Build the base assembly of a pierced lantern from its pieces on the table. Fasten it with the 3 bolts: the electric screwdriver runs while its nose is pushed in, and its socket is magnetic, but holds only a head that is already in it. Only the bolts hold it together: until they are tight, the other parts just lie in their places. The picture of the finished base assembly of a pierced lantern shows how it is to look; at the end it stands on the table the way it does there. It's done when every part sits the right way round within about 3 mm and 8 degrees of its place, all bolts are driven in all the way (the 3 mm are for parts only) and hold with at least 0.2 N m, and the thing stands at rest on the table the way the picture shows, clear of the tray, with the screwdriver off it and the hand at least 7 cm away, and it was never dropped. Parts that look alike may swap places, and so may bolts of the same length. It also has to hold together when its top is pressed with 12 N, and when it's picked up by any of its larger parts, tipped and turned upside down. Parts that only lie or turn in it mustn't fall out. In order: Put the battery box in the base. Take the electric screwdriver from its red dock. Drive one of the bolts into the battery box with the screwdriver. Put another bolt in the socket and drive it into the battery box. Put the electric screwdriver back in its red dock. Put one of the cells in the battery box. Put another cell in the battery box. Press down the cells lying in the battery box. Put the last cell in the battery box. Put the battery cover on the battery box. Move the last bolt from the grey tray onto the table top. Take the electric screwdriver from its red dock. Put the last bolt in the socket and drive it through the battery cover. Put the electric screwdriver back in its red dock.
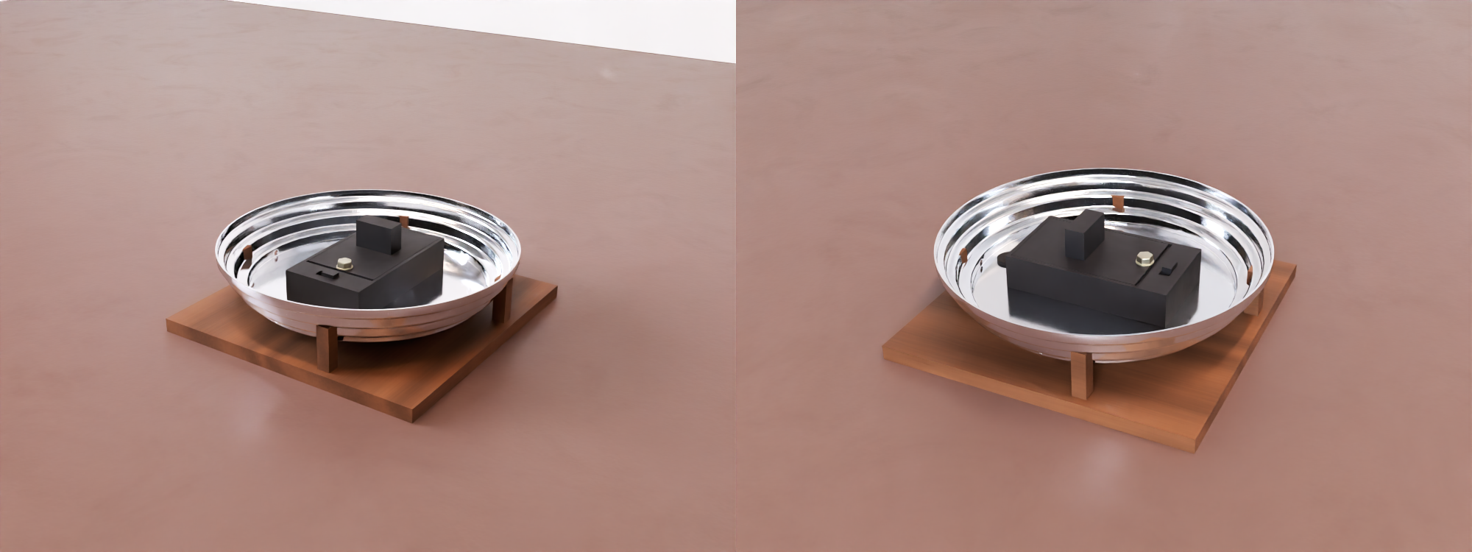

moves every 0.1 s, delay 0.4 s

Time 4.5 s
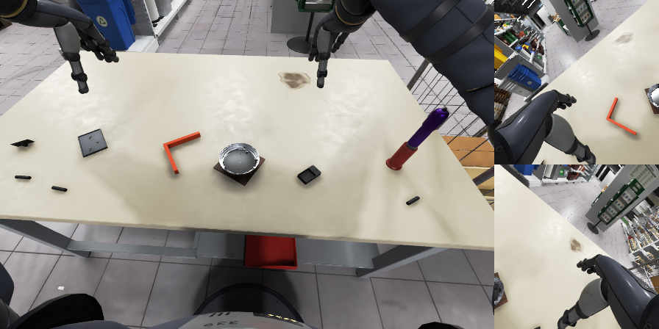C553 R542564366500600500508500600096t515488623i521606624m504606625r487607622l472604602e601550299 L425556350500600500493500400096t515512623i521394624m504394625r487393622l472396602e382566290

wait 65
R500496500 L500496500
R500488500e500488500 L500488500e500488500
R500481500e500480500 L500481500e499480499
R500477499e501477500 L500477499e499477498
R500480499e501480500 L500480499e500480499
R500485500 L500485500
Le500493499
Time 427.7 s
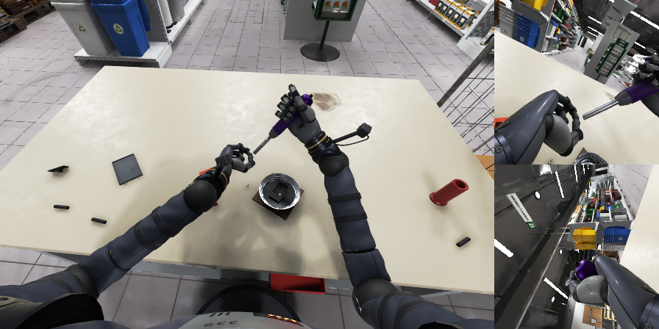C553 R522573354428430498491506599000t535561604i519535572m505535571r491532564l478531561e568630255 L505623346582544536538504407000t518459605i520447607m507456564r490458557l478459552e412624261

Rr499511489
Rt499511494
hold
L502499500500498503500
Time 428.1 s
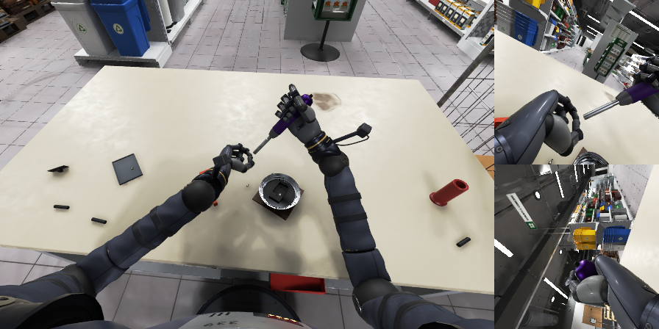C553 R522573354428430498491506599000t535561604i519535572m505535571r491532564l478531561e568630255 L505623346583544535537504407000t518459605i520447607m507456564r490458557l478459552e411624261

L503498500501495505500
Rl499511490 L503497500501495504500
hold
hold
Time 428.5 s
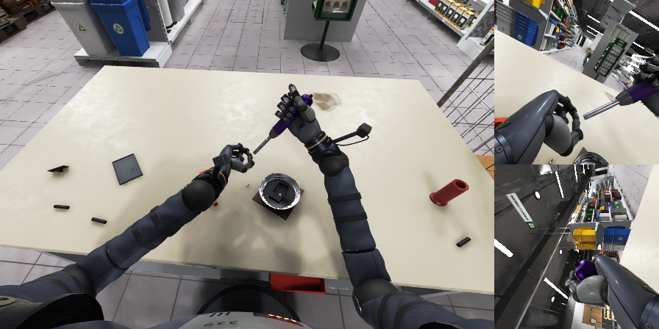C553 R522573354428430498491506599000t535560605i519535572m505535571r491532564l478531561e568630255 L505623346581545536538505408000t518459605i520447607m507456564r490458557l478459552e412624262

Ri502509482
Rl499511489
hold
hold
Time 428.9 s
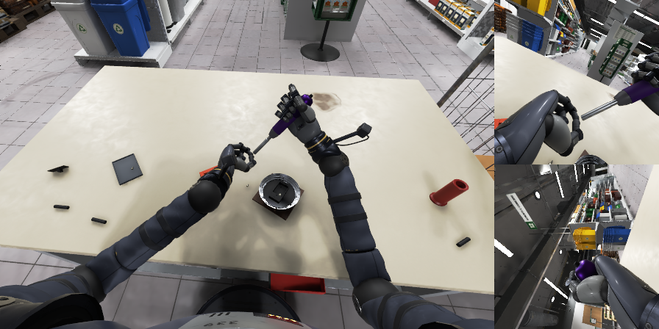C553 R522573354428430498491506599000t535560605i519535572m505535571r491532564l478531561e568630255 L506622347578548540542507410000t518459605i520447607m507456564r490458557l478459552e415625261

hold
hold
Rt498512493
hold
hold
hold
hold
hold
Rm501507482
hold
Rt499512492
hold
hold
hold
Rl499511488
hold
Rm500507482
hold
Rt499511494
hold
hold
hold
hold
hold
hold
Rl500511489
hold
hold
hold
hold
hold
Rt500512493
hold
hold
Rt499512492l499511489
hold
hold
Rr499511490
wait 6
Rm501507482
Rt498511494
hold
hold
hold
Ri501510482
hold
Rr499511489
Rm500507482
hold
hold
hold
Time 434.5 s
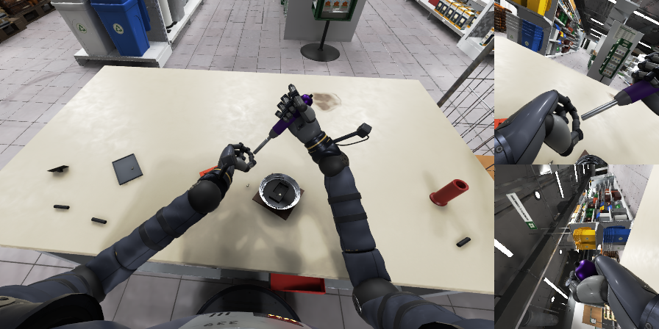C553 R522573354428430498491506599000t535560605i520535572m505535571r491532564l478531561e568630255 L506622347578548540542507410000t518459605i520447607m507456564r490458557l478459552e415625261

hold
hold
hold
hold
hold
hold
Rt500512493
Ri502509482
hold
hold
Rt499512492
hold
hold
hold
hold
hold
hold
Rm501507482
hold
hold
hold
hold
Rt498511494
hold
hold
Rm500507482
hold
hold
hold
hold
hold
Rt499512493
hold
Rl500512490
hold
hold
hold
Rl499511489
hold
hold
hold
Rt499512492
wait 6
Rt500511493
hold
Rl499511488
hold
Rm501507482
Rt499511494
hold
hold
hold
hold
hold
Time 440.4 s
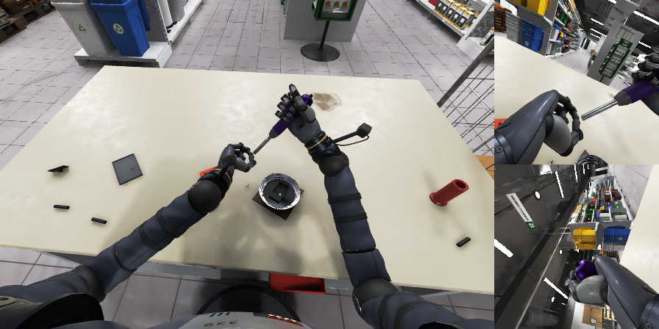C553 R522573354428430498491506599000t535560605i520535572m505535571r491532564l478531561e568630255 L506622347578548540542507410000t518459605i520447607m507456564r490458557l478459552e415625261

Rt498512493m500507482
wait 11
Rl499511489
hold
hold
Rr500511490
hold
hold
hold
Rt499512492
hold
hold
hold
hold
hold
Rr499511489
Rt499511494
Ri501510482
hold
hold
hold
hold
hold
hold
hold
hold
Rm501507482
hold
hold
hold
hold
hold
hold
Ri502510482r499511490
hold
Rt499512492m500507482
hold
hold
hold
hold
hold
Rt499511494
hold
hold
hold
hold
Rr499511489
hold
hold
R502497500 L500498499500501501500m500500501r500500501
R505493501 L500495499499501503500t500501500i500500499m500501504r500501504l501501503
R510486503 L499493500498502506500t500505501i499496500m500502508l500501503
R516479504 L498493500498505511500t500505501i499495500m499500509r500501507l500501506
R519474505 L496495500497508516500t500506501i499494501e487482529
R520474507 L495497499495510520500m500500502l500501504
R517478506 L495501499494513523500m500500501r500500502
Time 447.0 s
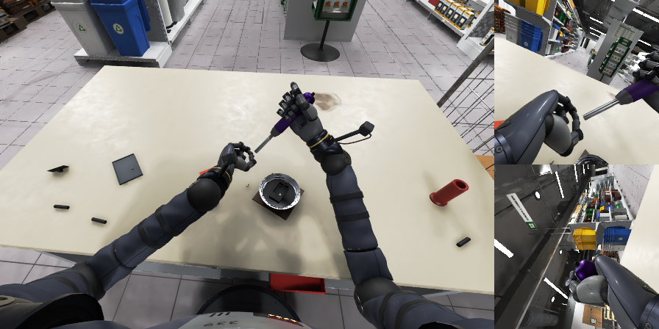C553 R524571354428430498491506599000t535560605i520535572m505535571r491532564l478531561e569629255 L506621347577551539541507409000t518459605i520447607m507456567r490459560l479460554e415625263

R513484504 L496506500493517525500
R508490502 L496510501493520524500
L497512502493522522500
L497513502493524519500e496472527
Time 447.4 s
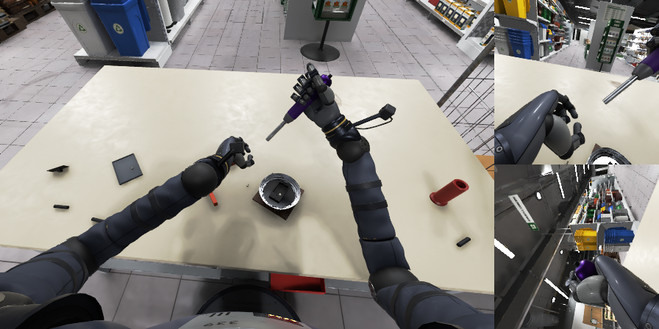C553 R532560357428430498491506599000t535560605i520535572m505535571r491532564l478531561e577626260 L504620346566571526527511404002t518465606i519441608m506457574r490460565l478461559e410618274

L497513501494526517500
Rm501507482 L498513500495528514500
Rt499512492 L499513499495529511500
L499514499496530508500
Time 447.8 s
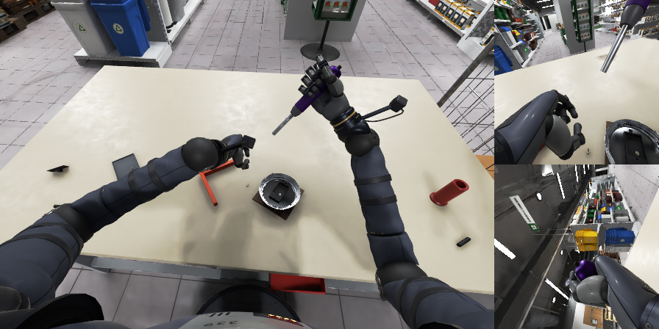C553 R535557358428430498491506599000t535561605i520535572m505535571r491532564l478531561e580624262 L501627346538592498488503401002t518466606i518440608m506457574r490460566l478461560e407603291

L499514500498531505500
L499514500499532503500
Rt499511493 L499514499500532500500
L499514499501531497500
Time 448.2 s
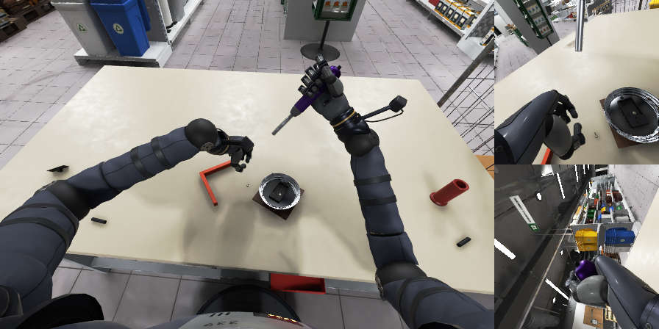C553 R535557358428430498491506599000t535561605i520535572m506535571r491532564l478531561e580624262 L500632345518597482453492412002t518466606i518440608m506457574r490460566l478461560e407597296

L499515499502529496500
Rt499511494m500507482l500512489 L500514499503525495500
L500513499503520495500
L498511499502515496500
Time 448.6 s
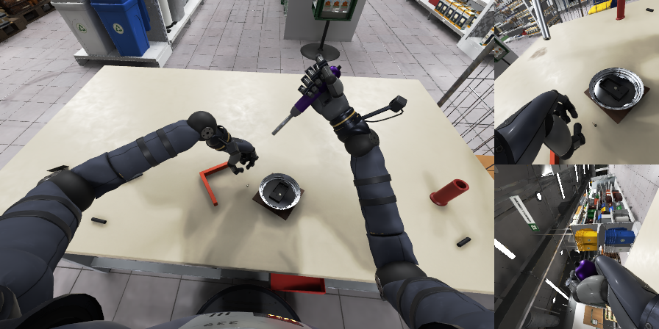C553 R535557358428430498491506599000t535561604i520535572m506535571r491532564l478531561e580624262 L499639345504597475415490449002t518466606i518440608m506457574r490460566l478461560e410594300

L498508499501510497500
Rl499511489 L499505500501505498500
hold
hold
